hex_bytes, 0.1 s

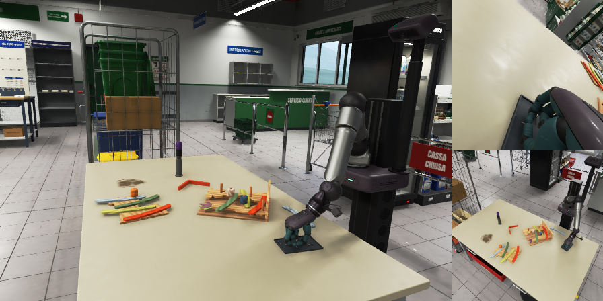R 261 569 1007, -4 100 -1, -98 -4 -18, 0, tips 18 40 105, 19 53 107, 7 45 63, -10 42 57, -22 41 51. Base. Camera 573, 1 22 98, 100 -3 0

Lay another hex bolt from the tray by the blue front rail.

7FE7FE7E6800800800FFF8008008008008008008008008008028117F3800800800800800800
